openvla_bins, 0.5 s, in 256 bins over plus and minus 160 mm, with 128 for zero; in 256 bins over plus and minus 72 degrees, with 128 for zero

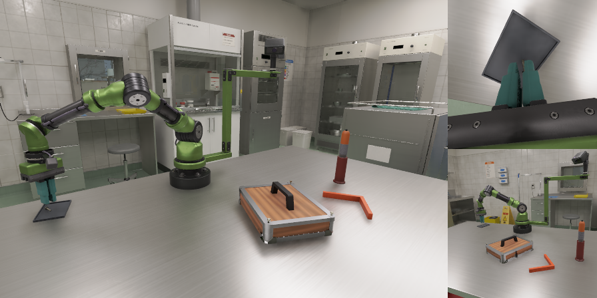R -543 153 743, -1 97 25, -44 22 -87, 9. Camera 386, 1 -97 -25

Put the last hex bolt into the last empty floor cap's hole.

126 131 129 128 128 128 26
